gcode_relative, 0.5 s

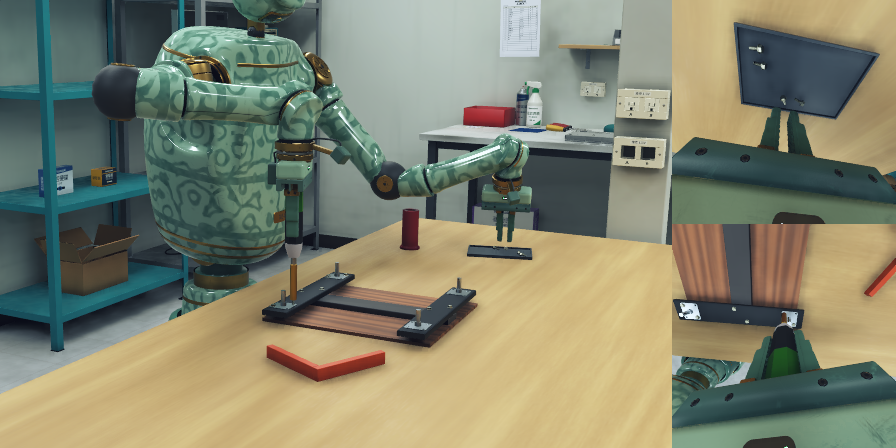R 385 -356 167, 0 0 -100, 34 -94 0, 30. L 553 375 36, -6 22 -97, -97 -23 1, 12. Base. Camera 1164 -1779 502, -43 88 -20, 90 44 2

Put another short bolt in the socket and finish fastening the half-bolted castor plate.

T1 G91 G1 X0.5 Y0.7 Z-5.4 A0.0 B0.0 C0.0 S0.5
